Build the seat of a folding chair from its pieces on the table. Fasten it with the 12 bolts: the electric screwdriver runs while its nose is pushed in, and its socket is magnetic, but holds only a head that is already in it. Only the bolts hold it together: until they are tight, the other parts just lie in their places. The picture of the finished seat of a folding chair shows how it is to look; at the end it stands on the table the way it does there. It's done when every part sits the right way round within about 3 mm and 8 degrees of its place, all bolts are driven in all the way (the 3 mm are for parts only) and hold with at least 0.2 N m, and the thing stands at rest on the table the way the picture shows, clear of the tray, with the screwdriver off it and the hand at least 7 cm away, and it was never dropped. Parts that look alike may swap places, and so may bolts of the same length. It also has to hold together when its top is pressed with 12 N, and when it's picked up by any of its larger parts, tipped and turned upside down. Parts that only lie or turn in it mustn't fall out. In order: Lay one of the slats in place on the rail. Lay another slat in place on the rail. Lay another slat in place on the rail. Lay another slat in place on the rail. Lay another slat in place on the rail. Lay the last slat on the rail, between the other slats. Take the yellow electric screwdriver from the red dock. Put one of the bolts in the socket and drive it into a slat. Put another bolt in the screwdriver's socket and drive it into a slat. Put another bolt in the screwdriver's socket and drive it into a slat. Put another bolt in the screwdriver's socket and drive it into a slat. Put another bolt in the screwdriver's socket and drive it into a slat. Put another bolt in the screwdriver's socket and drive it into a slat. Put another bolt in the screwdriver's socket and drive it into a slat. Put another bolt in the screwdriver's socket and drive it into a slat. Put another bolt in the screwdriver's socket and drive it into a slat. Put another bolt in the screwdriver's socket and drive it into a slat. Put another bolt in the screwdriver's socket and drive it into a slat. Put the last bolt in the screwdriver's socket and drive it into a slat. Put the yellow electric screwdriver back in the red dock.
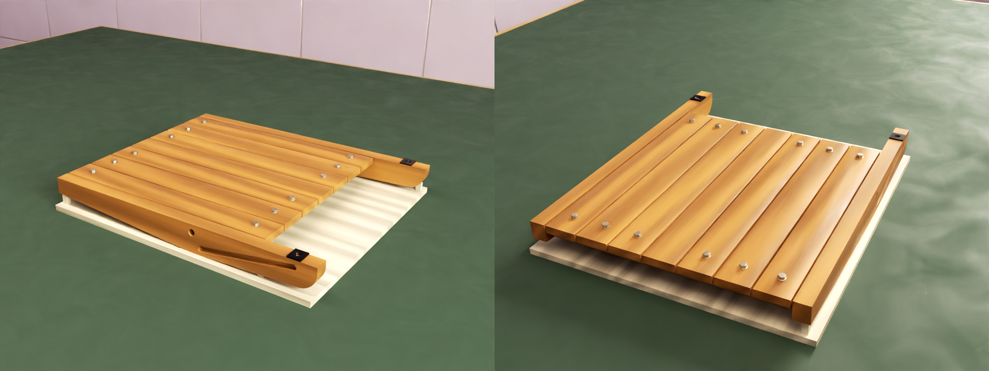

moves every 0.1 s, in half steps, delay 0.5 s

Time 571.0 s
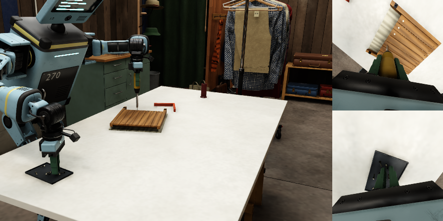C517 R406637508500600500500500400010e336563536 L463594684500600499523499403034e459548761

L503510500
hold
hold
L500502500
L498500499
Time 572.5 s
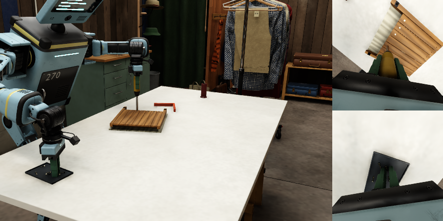C517 R406639508500600500501500400010e337563536 L463597685500600499523499403034e459549761

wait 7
R500506500500500500490
L501500498
L503506500
L503508500e500496500
Re501494498 L501508498
L501510498
hold
hold
R498504499 L501508498
R500488500
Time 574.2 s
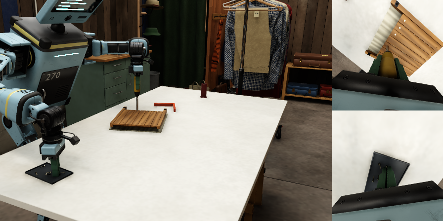C517 R406639508500600500500500400002e337563536 L463598685500600499523499403034e459549761

R500464503
R507452518505496496500 L500508500
R514456538512490494500
R524470558519482492500 L500510500
R529482572524478488500
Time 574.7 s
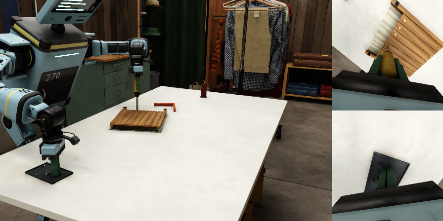C517 R406638508500600500500500400002e337562535 L463598684500600500523500403034e459549761

R530488580526476485500
R530490580526476482500
R531490578526478482500e500504500
R531490578524478481500 L500510500
R533488579524478478500
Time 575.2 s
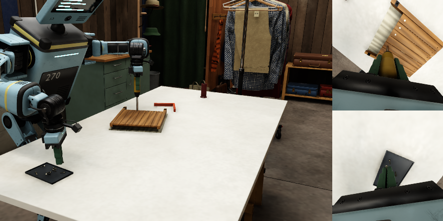C517 R409629518505599510510509401002e334560535 L463598684500600500523500403034e459549761

R533488579524478478500
R536486579524480478500
R536486579522480477500 L501508498
R532488581521480476500
R530490580522482474500e508516506
